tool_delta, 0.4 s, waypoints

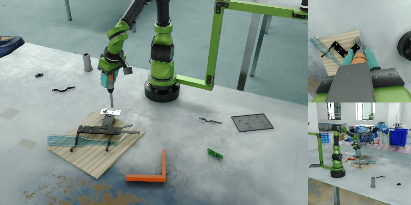R -179 597 939, -25 95 19, 60 0 80, 35. Camera 787, 0 60 80, 100 0 0

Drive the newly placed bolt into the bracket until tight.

R496501519500500499465
